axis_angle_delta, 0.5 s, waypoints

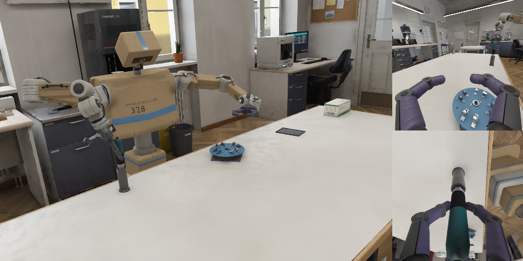R 363 -317 160, 9 34 -94, -96 27 1, 24, tips 0 -19 145, 0 21 145. L 454 334 201, 42 -91 1, -91 -42 0, 43, tips 0 30 130, 0 -30 131. Base. Camera 1521 -838 643, -74 60 -31, 64 76 -7

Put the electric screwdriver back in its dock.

right position: 0.0 0.1 -0.8; rotation: 0.75 -0.60 0.28 0.1; gripper: 0.9; thumb: 0.0 2.8 -1.4; index: 0.0 -4.0 -2.2
left position: 0.0 0.0 0.0; rotation: -0.62 0.64 0.46 0.3; gripper: 4.4; thumb: 0.0 0.0 0.0; index: 0.0 0.0 0.0
base: 0.0 0.0 0.0
